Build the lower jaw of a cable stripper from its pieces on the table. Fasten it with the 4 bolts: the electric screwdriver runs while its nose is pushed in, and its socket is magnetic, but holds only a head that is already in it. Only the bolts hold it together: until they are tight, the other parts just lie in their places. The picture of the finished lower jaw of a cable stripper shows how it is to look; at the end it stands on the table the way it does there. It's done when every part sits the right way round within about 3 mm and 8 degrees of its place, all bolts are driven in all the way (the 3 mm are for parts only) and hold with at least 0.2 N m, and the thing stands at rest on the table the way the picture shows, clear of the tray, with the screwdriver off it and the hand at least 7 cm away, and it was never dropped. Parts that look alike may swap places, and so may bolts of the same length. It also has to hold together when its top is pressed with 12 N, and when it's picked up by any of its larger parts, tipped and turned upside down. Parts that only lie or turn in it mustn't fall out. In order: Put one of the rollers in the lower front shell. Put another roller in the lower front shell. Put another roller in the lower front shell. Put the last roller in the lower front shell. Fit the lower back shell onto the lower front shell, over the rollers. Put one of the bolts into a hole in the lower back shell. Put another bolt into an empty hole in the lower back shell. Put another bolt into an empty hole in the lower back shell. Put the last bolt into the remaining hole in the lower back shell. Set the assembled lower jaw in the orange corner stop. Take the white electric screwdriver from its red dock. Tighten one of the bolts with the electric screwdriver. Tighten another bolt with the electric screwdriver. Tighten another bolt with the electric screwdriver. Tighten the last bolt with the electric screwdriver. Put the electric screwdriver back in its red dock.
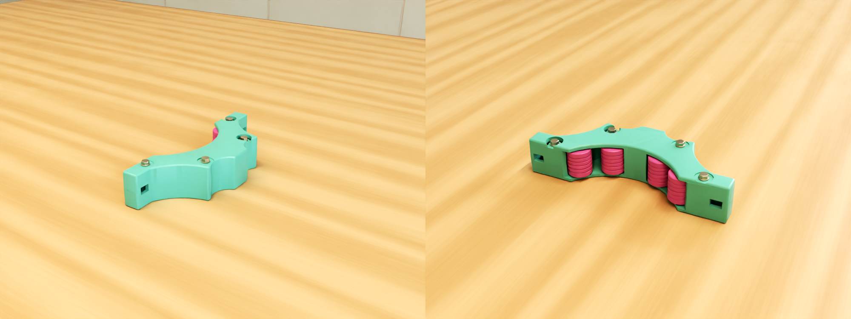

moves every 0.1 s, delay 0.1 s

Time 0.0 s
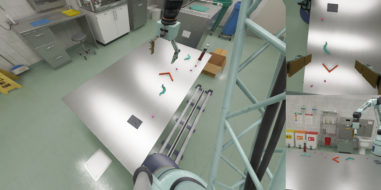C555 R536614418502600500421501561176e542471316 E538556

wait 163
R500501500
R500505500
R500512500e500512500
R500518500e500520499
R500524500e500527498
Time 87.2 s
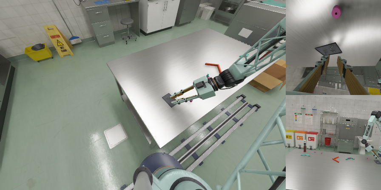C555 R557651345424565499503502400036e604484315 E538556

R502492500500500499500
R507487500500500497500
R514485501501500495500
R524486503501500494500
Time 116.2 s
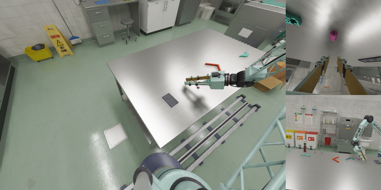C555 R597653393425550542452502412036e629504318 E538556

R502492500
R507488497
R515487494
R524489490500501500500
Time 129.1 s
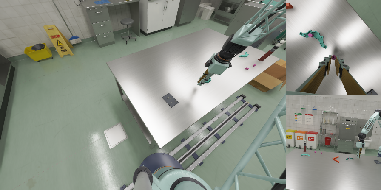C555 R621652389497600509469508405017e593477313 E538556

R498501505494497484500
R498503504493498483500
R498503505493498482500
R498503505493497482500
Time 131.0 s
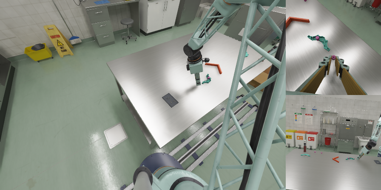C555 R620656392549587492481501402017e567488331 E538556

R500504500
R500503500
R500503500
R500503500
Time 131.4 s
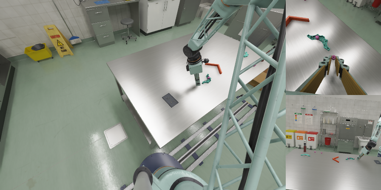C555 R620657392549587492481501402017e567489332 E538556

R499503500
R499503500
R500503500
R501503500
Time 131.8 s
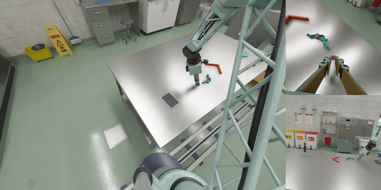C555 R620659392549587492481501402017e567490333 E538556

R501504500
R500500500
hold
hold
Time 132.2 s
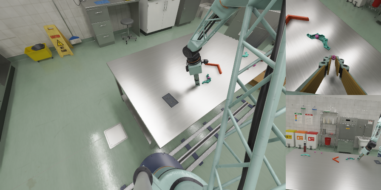C555 R620659393549587492481501402017e567490333 E538556

hold
hold
hold
R500500500500500500519
hold
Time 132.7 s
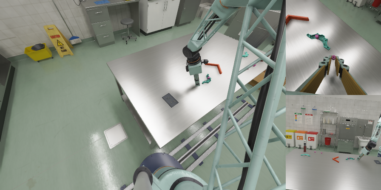C555 R620659392549587492481501402017e567490333 E538556

R501500500
hold
hold
R501501499501500502500
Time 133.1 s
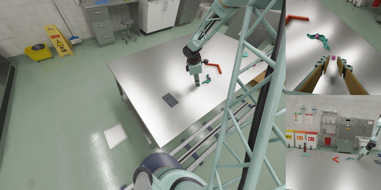C555 R620659393548587492481501402036e567489333 E538556

R502500499501500505500
R503500499502500508500
R503499500503500511500
R504498499503500514500
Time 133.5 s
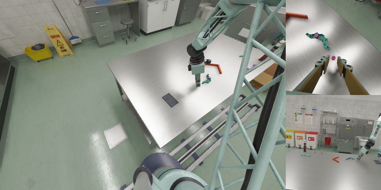C555 R620658392541591493481502402036e571488331 E538556

R505498499503500516500
R506498499504500517500
R506497499504500517500
R505498500504500516500
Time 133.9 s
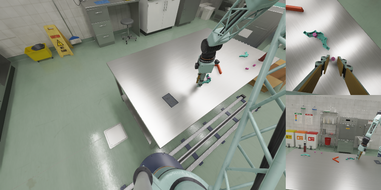C555 R622658392521598497480502402036e581484325 E538556

R504499500503500514500
R503499500503500511500
R502500500502500509500
R502500500502500506500
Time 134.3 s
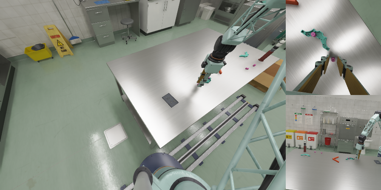C555 R624657391504600501480502402036e591483321 E538556

hold
hold
R500500500500500500488
hold
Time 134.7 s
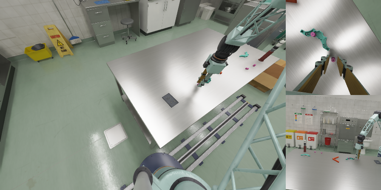C555 R624657391500600503480503402036e593484320 E538556

hold
hold
R500500500500500500497
hold
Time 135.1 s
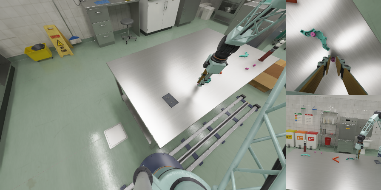C555 R624657391501600502480502402020e593484320 E538556

R500500500500500500497
hold
R500500500500500500497
hold
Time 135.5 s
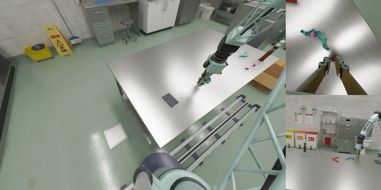C555 R624657391501600503480503402018e593483320 E538556

R500500500500500500491
R500500500500500500491
R500500500500500500491
hold
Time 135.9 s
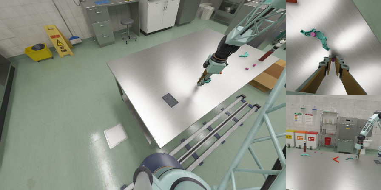C555 R624657391501600503480503402016e593483319 E538556

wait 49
R500499500
R500494499
R500487499500499500500
R501481500500495500500
R503478502499491500500
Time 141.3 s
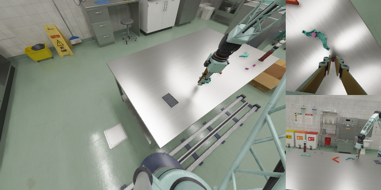C555 R624653391501600503482503402016e593482318 E538556

R508476505499487500500
R514477509499485500500
R522482513499484501500
R527490516500483501500
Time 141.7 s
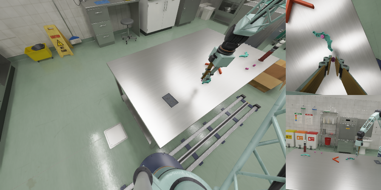C555 R629643394500600502502502400016e593479315 E538556

R528499517500484500500
R525505516501486499500
R517511512501488499500
R509515506501490499500
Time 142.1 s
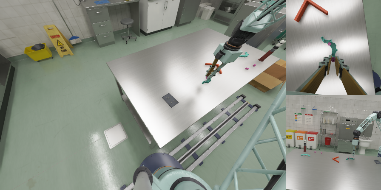C555 R640643401499600501525501403016e599484318 E538556

R503516503
R501512500501498499500
R500507500
R500502500
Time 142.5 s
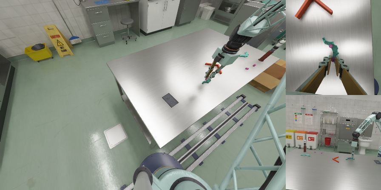C555 R641649402499600501532502405016e601488321 E538556

hold
hold
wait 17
R500502500
R501503501
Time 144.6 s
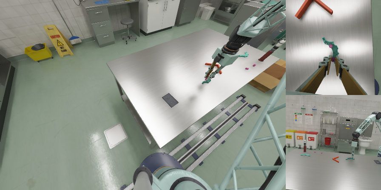C555 R641649402499600502532502405016e601488321 E538556

R501504501
R501503500
hold
R500501500
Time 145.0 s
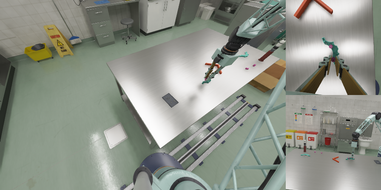C555 R642650402499600502532502405016e602489322 E538556

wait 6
R500501500
hold
hold
hold
hold
hold
R500501500
hold
hold
hold
R500502500
hold
hold
hold
R500503500
hold
hold
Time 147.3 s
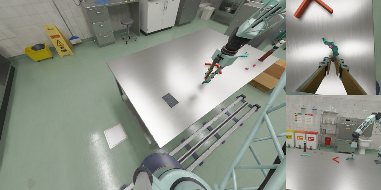C555 R642651402499600502532502405016e602490322 E538556

R500504500
R500505500
R500500500
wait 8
R500499500
hold
R501500499
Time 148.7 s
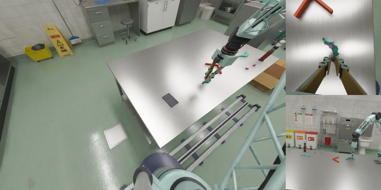C555 R642650402499600502532502405016e602489322 E538556

R501502500
R500503500
hold
hold
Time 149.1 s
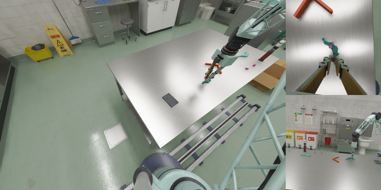C555 R642651402499600502532502405016e602490322 E538556

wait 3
R500501500
R500499500
hold
R499499500
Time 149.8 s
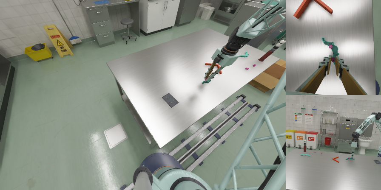C555 R642650402499600502532502405016e602489322 E538556

R499501500
R500502500
hold
hold
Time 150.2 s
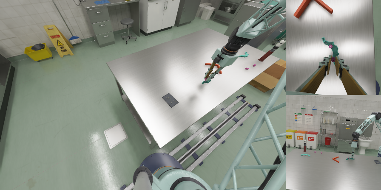C555 R642651402499600502532502405016e602489322 E538556

R500502500
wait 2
R500501500
R500500500
R500499500
hold
R499500500
R499502500
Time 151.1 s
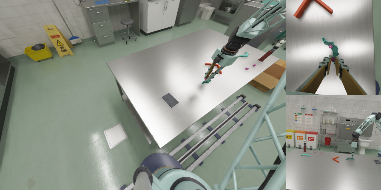C555 R642650402499600502532502405016e602489322 E538556

R500502500
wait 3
R500502500
hold
R500501500
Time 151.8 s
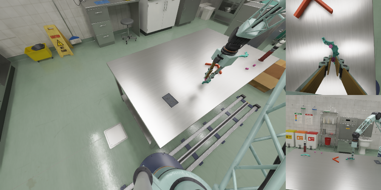C555 R642651402499600502532502405016e602489322 E538556

R500500500
R500499500
R501499501
R501500501
R500503500
R500503500
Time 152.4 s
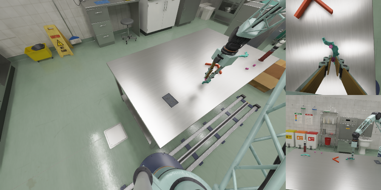C555 R642650402499600502532502405016e602489322 E538556

hold
hold
hold
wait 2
R500502500
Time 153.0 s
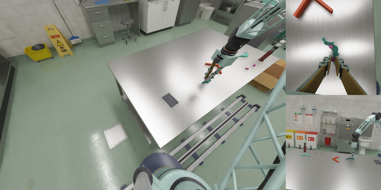C555 R642651402499600502532502405016e602490322 E538556

R500504500
R500504500
R500504500
R500504500
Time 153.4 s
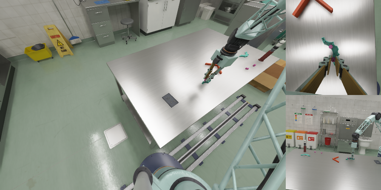C555 R642652402499600502532502405016e602490322 E538556

R500504500
R500504500
R500504500
R500504500
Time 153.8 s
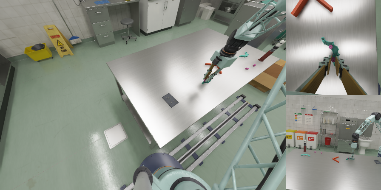C555 R642654402499600502532502405016e603491323 E538556

R500504500
R500504500
R500504500
hold
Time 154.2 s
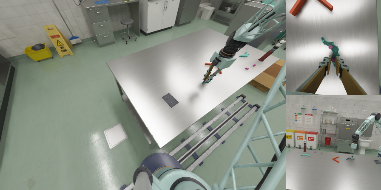C555 R642656402499600502532502405016e603492324 E538556

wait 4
R500501500500500500515
R500501500500500500510
hold
hold
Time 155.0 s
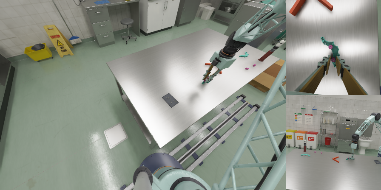C555 R642656402499600502532502405029e603492324 E538556

R500500501
hold
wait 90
R500498500
R500493500
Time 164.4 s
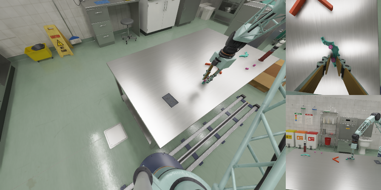C555 R642656402499600502532502405027e603493324 E538556

R500488500
R500483500
R500483500
R500485500
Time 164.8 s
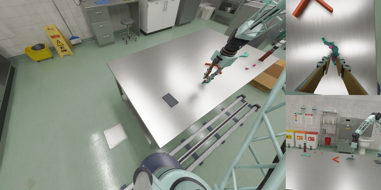C555 R642652402500600502532502405027e602490322 E538556

R500491500
R500496500
hold
hold
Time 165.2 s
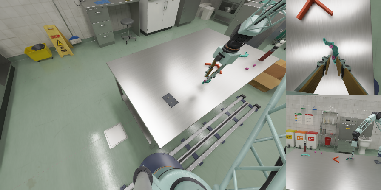C555 R642647402500600502532502405027e601488320 E538556

hold
hold
B504499501
B510496503
B518493505
